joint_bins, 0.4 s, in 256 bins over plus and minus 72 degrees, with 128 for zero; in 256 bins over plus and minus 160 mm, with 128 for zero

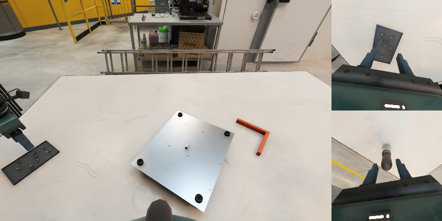R joints 94 103 -79 76 -95 104 -78, 247 -690 198, 0 0 -100, 77 -63 0, 50. L joints 109 73 -120 92 -85 78 -14, 444 453 93, 0 1 -100, -52 -86 -1, 58. Torso joints 320. Base. Camera 114 -3 497, 76 -3 -65, -3 -100 0

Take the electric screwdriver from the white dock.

123 131 116 130 134 112 129 116 126 131 130 127 127 128 171 23 128 128 128 128
